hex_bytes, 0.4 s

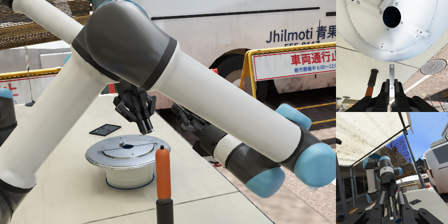R 28 300 965, -60 -36 72, 68 24 69, 24. L -77 362 1049, 34 86 -39, 77 -1 64, 9. Camera 557, -1 30 95, 100 4 0

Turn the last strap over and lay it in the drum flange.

8007FE7FF7FF800800B8E9C272F8588CECC0B73EB2
